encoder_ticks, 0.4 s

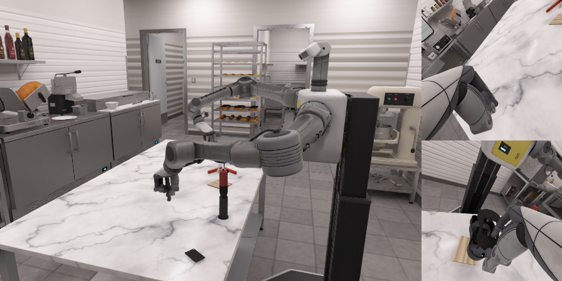R joints 91 50 -97 80 141 -87 -104, 596 -218 981, -9 -8 -99, -80 60 2, 15, tips 16 29 122, 18 72 124, 7 48 70, -11 46 62. L joints 23 87 -34 118 80 -43 3, 564 421 955, 0 0 -100, -82 57 0, 0, tips 22 -47 87, 19 -51 134, 7 -47 80, -11 -43 71. Torso joints 747. Base. Camera 130 1324 1424, 28 -93 -24, -96 -29 0
3085,2620,949,2959,3651,1063,867,15,16,29,122,18,72,124,7,48,70,-11,46,62,2311,3037,1658,3395,2962,1562,2088,0,22,-47,87,19,-51,134,7,-47,80,-11,-43,71,747,0,0,2048

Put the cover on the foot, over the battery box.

3080,2625,948,2965,3648,1067,864,1,16,33,121,19,67,122,7,48,70,-11,45,62,2310,3037,1657,3395,2961,1562,2088,0,23,-48,87,18,-52,135,7,-47,80,-11,-43,71,748,0,0,2048
